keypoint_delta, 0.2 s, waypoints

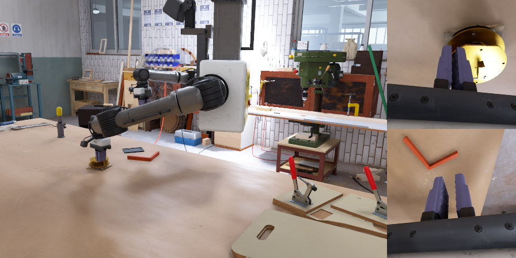R -270 293 1849, 7 100 -4, 53 0 85, 14. L -435 497 1543, 0 100 0, -77 0 64, 5. Base. Camera 557, 0 22 98, 100 -1 0

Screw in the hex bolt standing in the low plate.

R500501500 L498499502495500514507500484 B500500500
